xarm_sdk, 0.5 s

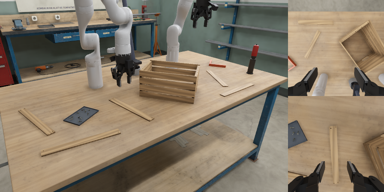R 395 -308 141, -1 0 -100, -14 99 0, 55. L 416 196 376, 0 0 -100, 0 -100 0, 85. Camera 1245 -786 534, -73 52 -44, 58 82 0
right.set_servo_cartesian([394.8, -307.8, 141.2, 179.8, -0.6, -172.0])
right.set_gripper_position(551)
left.set_servo_cartesian([415.7, 195.8, 375.8, 180.0, 0.0, 0.1])
left.set_gripper_position(850)

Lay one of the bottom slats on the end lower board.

right.set_servo_cartesian([386.6, -329.7, 82.7, 180.1, -0.2, -170.3])
left.set_servo_cartesian([415.7, 195.7, 375.8, 180.0, 0.1, 0.1])
